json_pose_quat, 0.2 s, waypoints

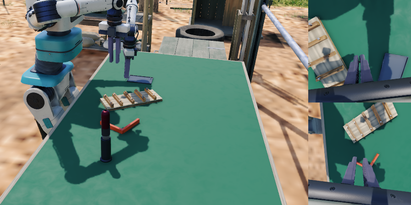R 400 -259 1047, 0 1 -100, 99 -11 0, 18. L 400 30 846, -5 -2 -100, -30 95 0, 6. Base. Camera 729 -1654 1598, -9 88 -47, 99 13 6
{"right": {"position": [0.400, -0.259, 1.047], "rotation": [0.002, -0.745, -0.667, -0.002], "gripper": 0.018}, "left": {"position": [0.400, 0.030, 0.846], "rotation": [0.027, 0.152, -0.988, 0.004], "gripper": 0.006}, "base": [0.000, 0.000, 0.000]}

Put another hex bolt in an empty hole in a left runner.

{"left": {"position": [0.400, 0.008, 0.850], "rotation": [-0.021, 0.087, -0.996, -0.002], "gripper": 0.000}}
